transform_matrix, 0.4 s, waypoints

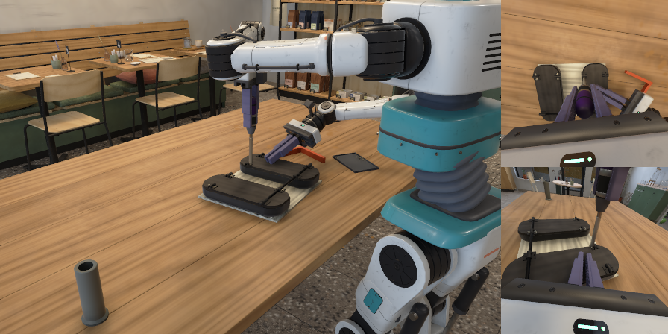R 503 148 59, 1 90 -44, 100 0 0, 7. L 523 212 188, 1 0 -100, 52 -86 1, 32. Base. Camera -483 880 565, 76 -51 -40, -55 -83 0
right matrix: -0.001 1.000 0.005 0.503 0.437 -0.004 0.900 0.148 0.900 0.004 -0.437 0.059; gripper: 0.007
left matrix: 0.855 0.518 0.010 0.523 0.518 -0.855 -0.001 0.212 0.008 0.007 -1.000 0.188; gripper: 0.032
base: 0.000 0.000 0.000

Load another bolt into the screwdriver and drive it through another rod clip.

right matrix: 0.001 1.000 0.004 0.503 0.450 -0.004 0.893 0.146 0.893 0.001 -0.450 0.054; gripper: 0.009
left matrix: 0.855 0.518 0.006 0.523 0.518 -0.855 0.002 0.215 0.006 0.002 -1.000 0.185; gripper: 0.000
